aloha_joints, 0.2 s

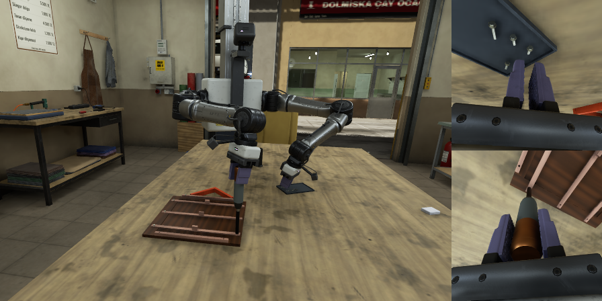R joints 91 14 -94 47 84 -91 -71, 709 -178 963, 4 -17 -98, -97 -24 1, 30. L joints 86 40 -117 111 96 -59 -78, 407 150 797, -24 -19 -95, 60 -80 1, 11. Torso joints 286. Base. Camera 1402 -413 1235, -93 26 -25, 26 96 2
[1.505, 0.703, -2.036, 1.935, 1.668, -1.025, -1.362, 0.11, 1.583, 0.251, -1.647, 0.821, 1.465, -1.584, -1.243, 0.32, 0.286, 0.000, 0.000, 0.000]

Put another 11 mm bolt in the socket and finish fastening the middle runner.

[1.496, 0.701, -2.038, 1.931, 1.659, -1.017, -1.354, 0.11, 1.577, 0.251, -1.649, 0.821, 1.462, -1.576, -1.242, 0.00, 0.285, 0.000, 0.000, 0.000]
